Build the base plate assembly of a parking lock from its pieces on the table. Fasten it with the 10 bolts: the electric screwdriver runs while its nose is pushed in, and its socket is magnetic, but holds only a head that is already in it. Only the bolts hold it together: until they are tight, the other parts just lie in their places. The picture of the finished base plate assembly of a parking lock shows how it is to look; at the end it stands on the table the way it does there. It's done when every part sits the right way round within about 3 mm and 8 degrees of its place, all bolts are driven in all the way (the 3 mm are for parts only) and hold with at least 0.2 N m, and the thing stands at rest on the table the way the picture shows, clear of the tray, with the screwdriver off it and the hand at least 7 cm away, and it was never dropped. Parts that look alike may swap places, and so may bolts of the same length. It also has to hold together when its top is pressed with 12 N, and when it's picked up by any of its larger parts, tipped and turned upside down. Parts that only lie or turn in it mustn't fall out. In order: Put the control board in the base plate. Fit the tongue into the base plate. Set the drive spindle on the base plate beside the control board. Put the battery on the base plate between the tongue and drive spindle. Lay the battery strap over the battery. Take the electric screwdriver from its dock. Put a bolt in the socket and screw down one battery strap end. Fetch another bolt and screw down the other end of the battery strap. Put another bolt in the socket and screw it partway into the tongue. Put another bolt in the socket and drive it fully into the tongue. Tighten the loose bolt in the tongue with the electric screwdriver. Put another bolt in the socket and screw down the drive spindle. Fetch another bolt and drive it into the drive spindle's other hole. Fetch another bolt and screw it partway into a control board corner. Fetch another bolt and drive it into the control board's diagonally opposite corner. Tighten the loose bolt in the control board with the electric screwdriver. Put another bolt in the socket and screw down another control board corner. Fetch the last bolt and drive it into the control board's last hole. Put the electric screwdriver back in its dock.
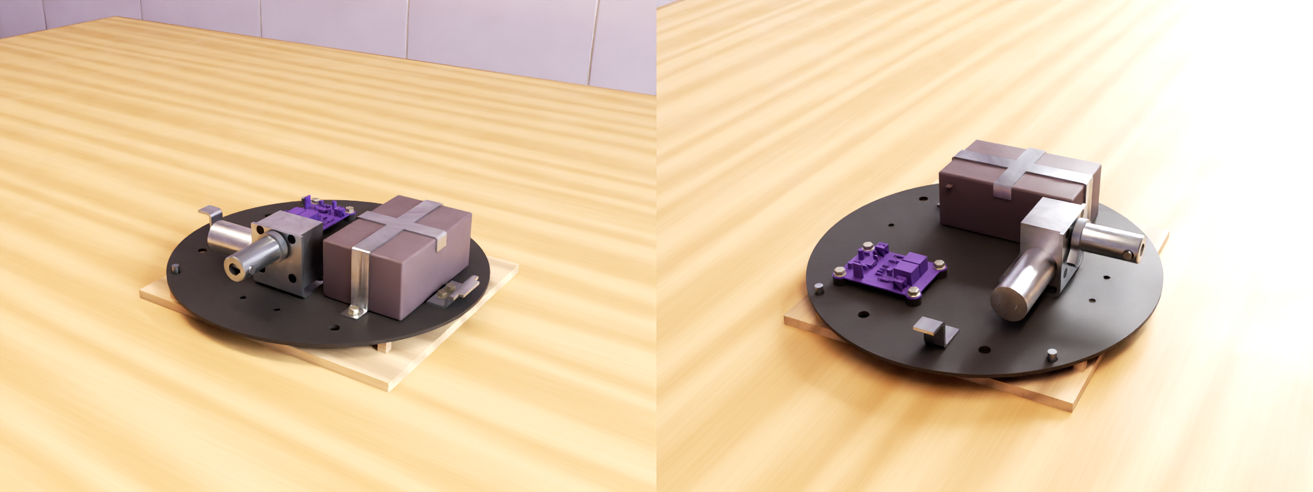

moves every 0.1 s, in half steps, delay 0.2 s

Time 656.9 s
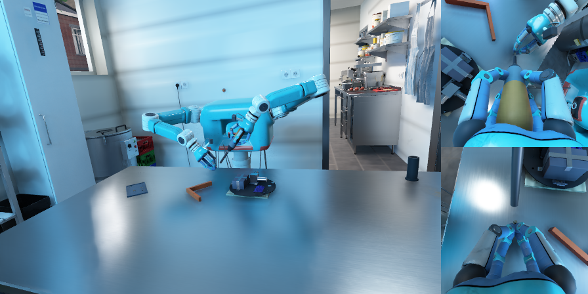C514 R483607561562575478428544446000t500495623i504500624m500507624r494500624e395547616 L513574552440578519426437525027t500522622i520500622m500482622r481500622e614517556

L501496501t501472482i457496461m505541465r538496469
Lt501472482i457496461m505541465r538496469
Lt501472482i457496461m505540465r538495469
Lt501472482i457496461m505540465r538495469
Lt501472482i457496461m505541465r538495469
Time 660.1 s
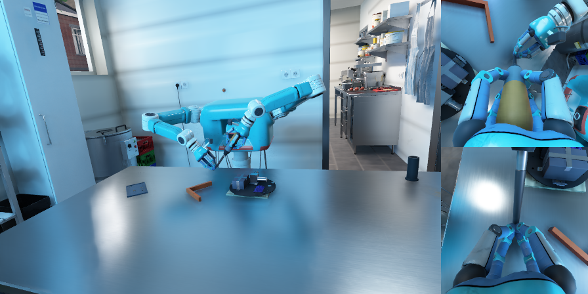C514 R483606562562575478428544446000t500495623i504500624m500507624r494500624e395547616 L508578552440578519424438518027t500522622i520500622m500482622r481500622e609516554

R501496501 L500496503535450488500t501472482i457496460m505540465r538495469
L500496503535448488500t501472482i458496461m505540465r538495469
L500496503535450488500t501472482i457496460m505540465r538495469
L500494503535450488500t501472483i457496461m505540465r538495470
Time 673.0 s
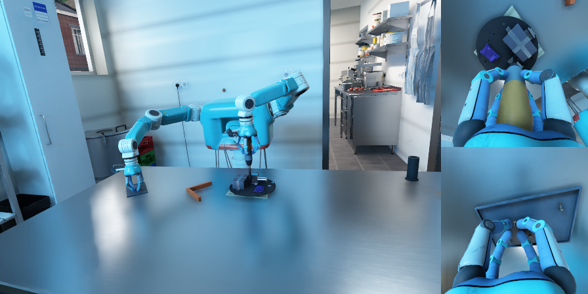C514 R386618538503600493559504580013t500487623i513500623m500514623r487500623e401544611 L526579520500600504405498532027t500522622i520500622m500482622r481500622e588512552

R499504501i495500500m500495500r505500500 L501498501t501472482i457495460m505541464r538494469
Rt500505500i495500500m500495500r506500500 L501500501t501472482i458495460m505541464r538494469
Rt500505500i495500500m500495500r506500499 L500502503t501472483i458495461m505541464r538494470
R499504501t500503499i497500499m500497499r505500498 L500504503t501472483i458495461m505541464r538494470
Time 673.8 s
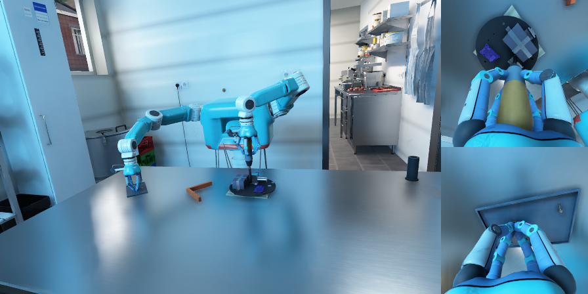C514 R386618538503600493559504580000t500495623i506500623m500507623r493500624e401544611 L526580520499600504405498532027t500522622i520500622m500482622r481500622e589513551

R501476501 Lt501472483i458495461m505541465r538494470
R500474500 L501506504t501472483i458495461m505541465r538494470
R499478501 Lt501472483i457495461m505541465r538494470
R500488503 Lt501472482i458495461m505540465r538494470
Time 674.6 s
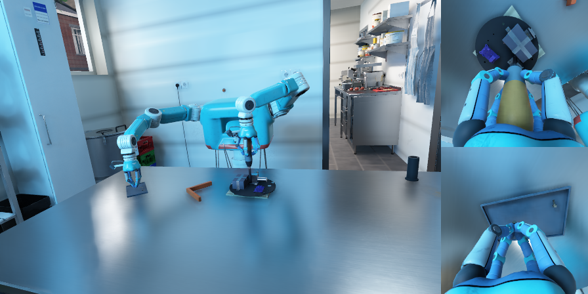C514 R386613539503600493559504580000t500495623i505500623m500506624r494500624e400541612 L526581520499600503405498532027t500522622i520500622m500482622r481500622e589513551

Lt501472482i458495461m505541465r538494470
Lt501472482i458495461m505540465r538494470
Lt501472483i458495462m505540465r538494470
Lt501472483i458495462m505541465r538494470
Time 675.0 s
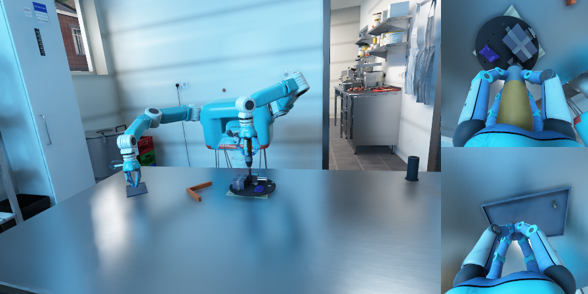C514 R386613538503600493559504580000t500495623i505500623m500506624r494500624e400541612 L526581520499600503405498532027t500522622i520500622m500482622r481500622e589513551

Lt501472482i458495461m505541464r538494469
Lt501472483i458495461m505541465r538494470
Lt501472482i458495461m505540465r538493470
Lt501472482i458495461m505540465r538493470
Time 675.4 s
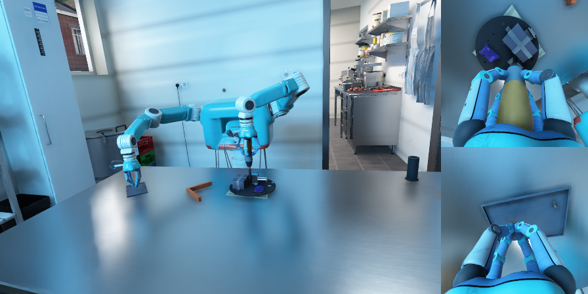C514 R386613538503600493559504580000t500495623i505500623m500506624r494500624e400541611 L526581520499600503405498532027t500522622i520500622m500482622r481500622e589513551

Lt501472483i458495462m505541465r538493470
Lt501472483i458495462m505541465r538493470
Lt501472482i458495461m505541465r538493470
Lt501472482i458495461m505541465r538493470
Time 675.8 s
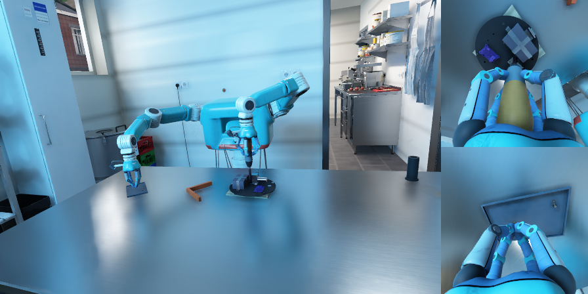C514 R386613538503600493559504580000t500495623i505500623m500506624r494500624e400541611 L526581520499600504405498532027t500522622i520500622m500482622r481500622e589513551

Lt501472482i458495461m505540465r538493470
Lt501472482i458495461m505540465r538493470
Lt501472483i458495462m505541465r538493470
Lt501472483i458495462m505541465r538493470
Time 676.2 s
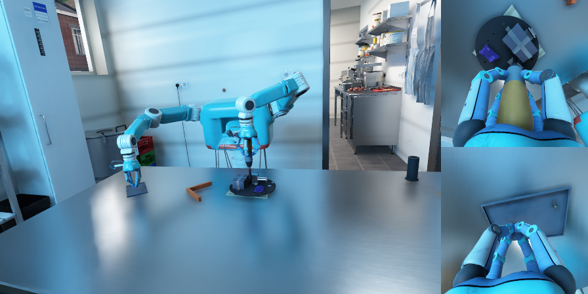C514 R386613538503600493559504580000t500495623i505500623m500506624r494500624e400541611 L526581520499600504405498532027t500522622i520500622m500482622r481500622e589513551

Lt501472483i458495461m505541465r538493470
Lt501472483i458495461m505541465r538493470
Lt501472482i458495461m505541465r538493470
Lt501472482i458495461m505541465r538493470
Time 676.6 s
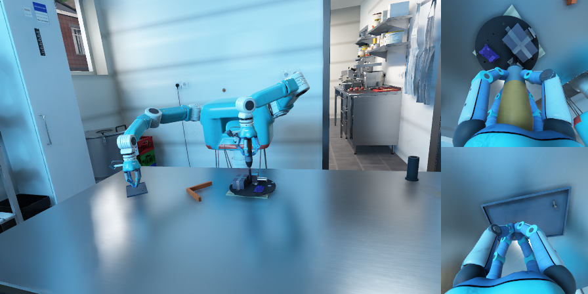C514 R386613538503600493559504580000t500495623i505500623m500506624r494500624e400541612 L526581520499600504405498532027t500522622i520500622m500482622r481500622e589513551

Lt501472482i458495461m505541465r538493470
Lt501472482i458495461m505540465r538493470
Lt501472482i458495461m505540465r538493470
Lt501472482i458495461m505541465r538493470
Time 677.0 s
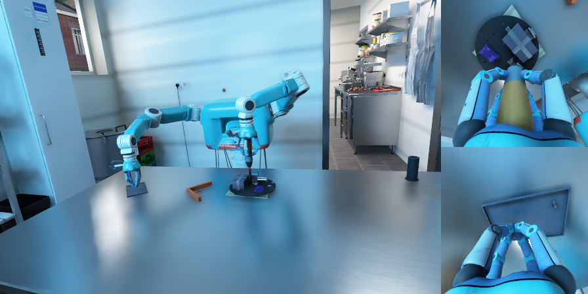C514 R386613538503600493559504580000t500495623i505500623m500506624r494500624e400541612 L526581520499600504405498532027t500522622i520500622m500482622r481500622e589513551

Lt501472483i458495462m505541465r538493470
Lt501472482i458495461m505541465r538493470
Lt501472482i458495461m505540465r538493470
Lt501472482i458495461m505540465r538493470
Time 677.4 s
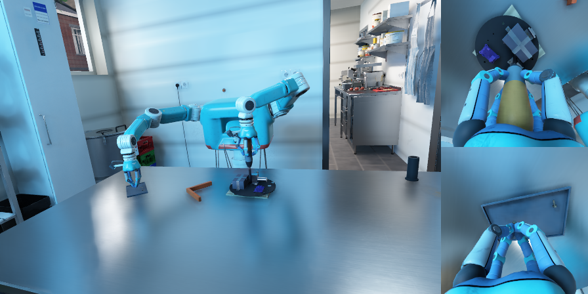C514 R386613538503600493559504580000t500495623i505500623m500506624r494500624e400541612 L526581520499600504405498532027t500522622i520500622m500482622r481500622e589513551

Lt501472482i458495461m505541465r538493470
Lt501472483i458495462m504541465r538493470
Lt501472482i458495461m505541465r538493470
Lt501472482i458495461m505540465r538493470
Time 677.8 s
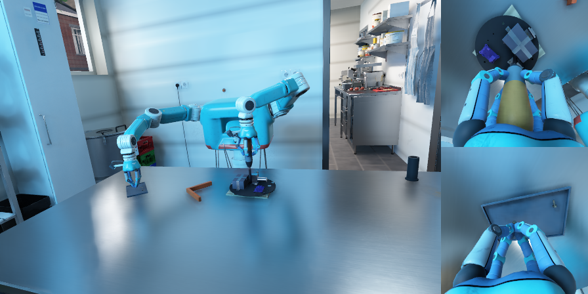C514 R386613538503600493559504580000t500495623i505500623m500506624r494500624e400541612 L526581520499600504405498532027t500522622i520500622m500482622r481500622e589513551

Lt501472482i458495461m505540465r538493470
Lt501472482i458495461m504541465r538493470
Lt501472483i458495462m504541465r538493470
R507496501500496500500 Lt501472482i458495461m504541465r538493470
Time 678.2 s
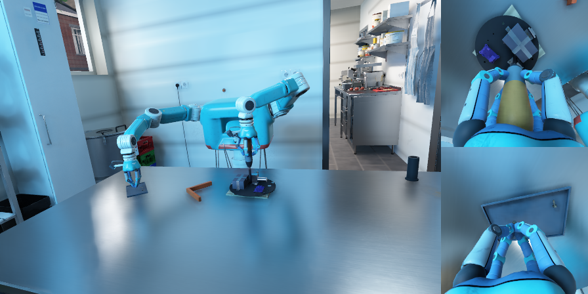C514 R386613538503600493559504580000t500495623i505500623m500506624r494500624e400541612 L526581520499600504405498532027t500522622i520500622m500482622r481500622e589513551

R520494506497484500500 Lt501472482i458495461m504540465r538493470
R538494510493470496500 Lt501472482i458495461m504540465r538493470
R558494516490454493500 Lt501472482i458495461m504541465r538493470
R575492519489440491500 Lt501472483i458495462m504541465r538493470
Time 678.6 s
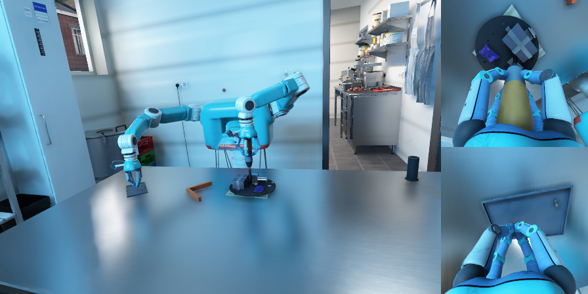C514 R390612539505599491549505587000t500495623i505500623m500506624r494500624e398539614 L526581520499600504405498532027t500522622i520500622m500482622r481500622e589513551

R586490519486430491500 Lt501472482i458494461m504541465r538493470
R592492519483426491500 Lt501472482i458495461m504540465r538493470
R596494521482426493500 Lt501472482i458495461m504540465r538493470
R596492524479426493500 L501504501t501472482i458494461m504541465r538493470
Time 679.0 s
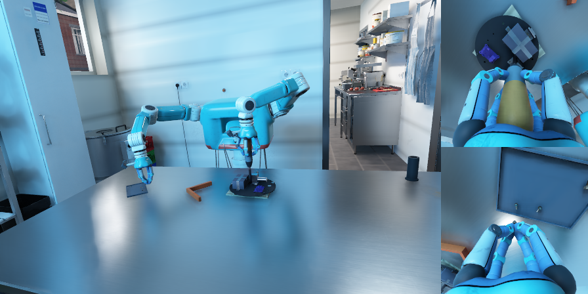C514 R409611543517598486501514599000t500495623i505500623m500506624r494500624e393537620 L526581520499600504405498532027t500522622i520500622m500482622r481500622e589513551

R596492524477426494500 Lt501472483i458494462m504541465r538493470
R593492524475428494500e494504508 L500504503t501472482i458494461m504541465r538493470
R593490524472428494500 Lt501472482i458495461m504540465r538493470e499504499
R593490524469428494500e497512503 L501506501t501472482i458494461m504541465r538493470
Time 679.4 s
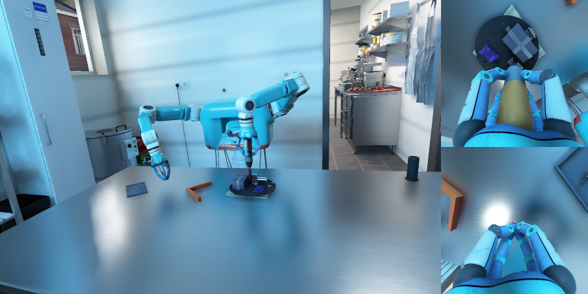C514 R428610548528594483455528585000t500495623i505500623m500506624r494500624e391537623 L526581520499600504405498532027t500522622i520500622m500482622r481500622e589512551

R592496522469430497500 Lt501472482i458494461m504540465r538493470
R592486517465432495500 Lt501472483i458494463m504540466r538493470
R593496524463434497500 Lt501472483i458494462m504540466r538493470
R593494521459434498500 Lt501472482i458494462m504540465r538493470
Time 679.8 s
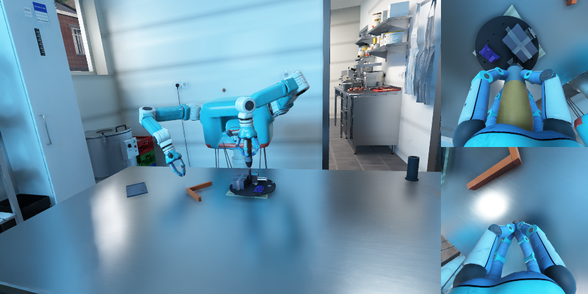C514 R449608553541589480421546541000t500495623i505500623m500506624r494500624e391541623 L526581520499600504405498532027t500522622i520500622m500482622r481500622e588512551

R595492522458434497500 Lt501472482i458494462m504541465r538493470
R592492522458438497500 Lt501472482i458494462m504540465r538493470
R580492519460446497500e513518479 Lt501472483i458494462m504540466r538493470
R568492515467454498500 Lt501472483i458494462m504540466r538493470
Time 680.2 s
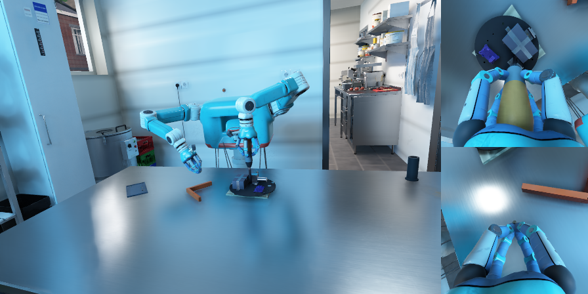C514 R469607558554581478416552483000t500495623i505500623m500506624r494500624e393546620 L526581520499600504405498532027t500522622i520500622m500482622r481500622e588512551

R551494512476466498500 L503504500t501472482i458494461m504541464r538493470
R531492506484480498500 Lt501472482i458494461m504540465r538493470
R513498504494492500500 Lt501473482i458494462m505539468r538493470
Lt501473483i458494463m505539469r538493470
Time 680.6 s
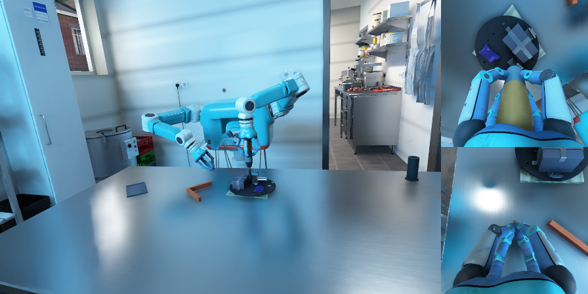C514 R482606561562575478427545448000t500495623i505500623m500506624r494500624e395549617 L526581520499600504405498532027t500522622i520500622m500482622r481500622e589514551

R499498501500500500500 Lt501473482i458494462m505540467r538493469
Lt501473483i458494462m504540467r538493470
Lt501473483i458494462m505540467r538493470
Lt501473483i458494462m505540467r538493470
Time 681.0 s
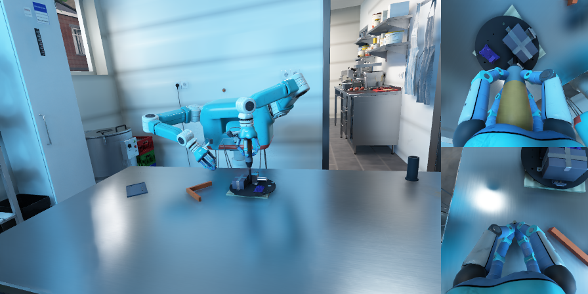C514 R483607561563575478429544446000t500495623i505500623m500506624r494500624e395549617 L526581520499600504405498532027t500522622i520500622m500482622r481500622e589514551

Lt501473483i458494462m505540468r538493470
Lt501473483i458494462m505540468r538493470
Lt501473483i458494462m505540467r538493470
Lt501473483i458494462m504540467r538493470
Lt501473483i458494462m504540467r538493470
Lt501473483i458494462m504540467r538493470
Lt501473483i458494462m504540467r538493470
Lt501473483i458494462m504540467r538493470
Lt501473483i458494462m504540467r538493470
Lt501473483i458494462m504540467r538493470
Lt501473483i458494462m504540467r538493470
Lt501473483i458494462m504540467r538493470
Lt501473483i458494462m504540467r538493470
Lt501473483i458494462m504540467r538493470
Lt501473483i458494462m504540467r538493470
Lt501473483i458494462m504540467r538493470
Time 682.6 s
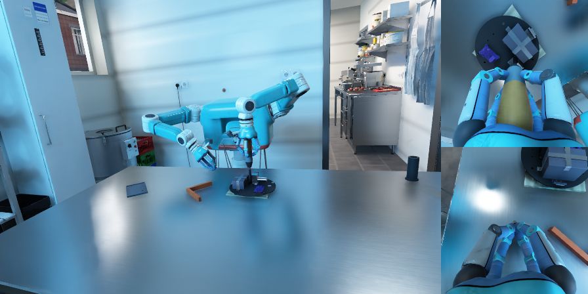C514 R483607561563575478429544446000t500495623i505500623m500506624r494500624e395549617 L526581520499600504405498532027t500522622i520500622m500482622r481500622e589514551

Lt501473483i458494462m504540467r538493470
Lt501473483i458494462m504540467r538493470
Lt501473483i458494462m504540467r538493470
Lt501473483i458494462m504540467r538493470
Lt501473483i458494462m504540467r538493470
Lt501473483i458494462m504540467r538493470
Lt501473483i458494462m504540467r538493470
Lt501473483i458494462m504540467r538493470
Lt501473483i458494462m504540467r538493470
Lt501473483i458494462m504540467r538493470
Lt501473483i458494462m504540467r538493470
Lt501473483i458494462m504540467r538493470
Lt501473483i458494462m504540467r538492470
Li458494462m504540467r538492470
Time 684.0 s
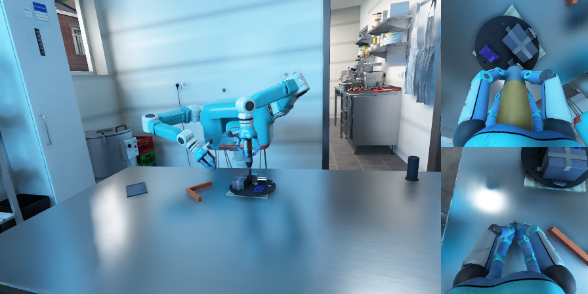C514 R483607561563575478429544446000t500495623i505500623m500506624r494500624e395549617 L526581520499600504405498532027t500522622i520500622m500482622r481500622e589514551

Li458494462m504540467r538492470
Li458494462m504540467r538492470
Li458494462m504540467r538492470
Li458494462m504540467r538492470
Li458494462m504540467r538492470
Li458494462m504540467r538492470
Li458494462m504540467r538492470
Li458494462m504540467r538492470
Li458494462m504540467r538492470
Li458494462m504540467r538492470
Li458494462m504540467r538492470
Li458494462m504540467r538492470
L501502501i458494462m504540467r538492470
L501492501i458494462m504540467r538492470
L501476501t501473483i458494461m504540466r538492469
R501496501 L500458497t501473483i458494461m504540466r538492469
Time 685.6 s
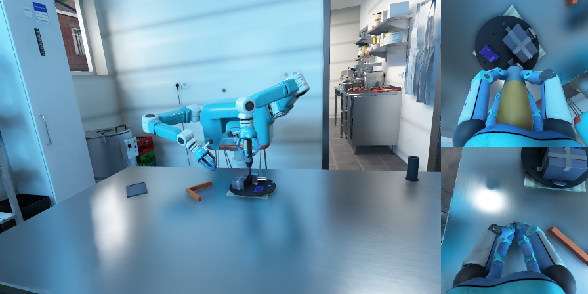C514 R483607561563575478429544446000t500495623i505500623m500506624r494500624e395549617 L526581520500600504405498532027t500522622i520500622m500482622r481500622e589513551

L496438499500500503500t501473483i457494460m504541464r538492469
L491442517503500511500t501473483i457494460m504541464r538492469
L488454537505500523500t501473483i458494460m504541465r538492469e535480510
L485476562510500535500t501473483i458494461m504540465r538492469
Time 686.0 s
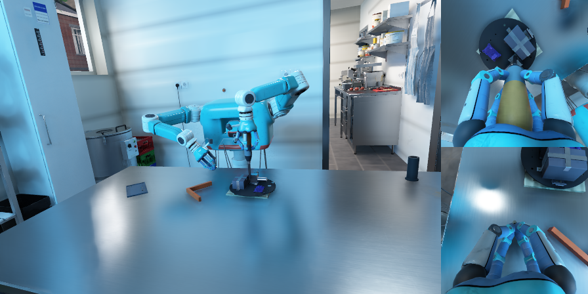C514 R483606561563575478429544446000t500495623i505500623m500506624r494500624e395549617 L524570522494600506406492532027t500522622i520500622m500482622r481500622e590510553

L481492583512498547500t501473483i458494461m504541465r538492469
L479504590515498552500t501473483i457494460m504541464r538492469
L478506592515498552500t501473484i457494460m504541465r538492470
L478508583512500547500t501473484i457494461m504541465r538492470
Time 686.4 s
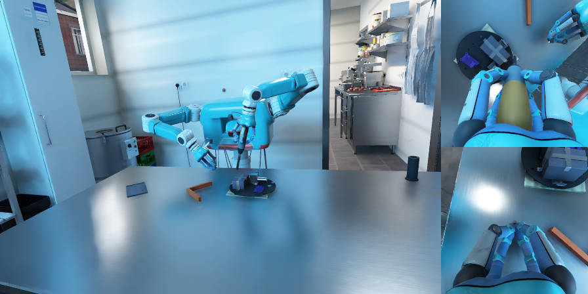C514 R483606561563575478429544446000t500495623i505500623m500506624r494500624e395549617 L519569537464593513412462529027t500522622i520500622m500482622r481500622e606511555

L478508569508500537500t501473484i458494461m504541465r538492470
L480514542505500523500t501473483i457494460m504541464r538492469e514514500
L481516521504500510500t501473483i457494459m504541464r538492469
Li457494460m504541465r538492470
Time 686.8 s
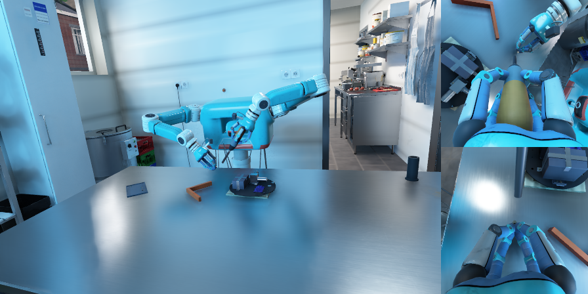C514 R483606561563575478429544446000t500495623i505500623m500506624r494500624e395549617 L513573551440578519426438526027t500522622i519500622m500482622r481500622e615516556

L499500504i458494461m504541465r538492470
Li458494461m504541465r538492470
Lt501473484i457494460m504541465r538492470
Lt501473484i457494460m504541465r538492470
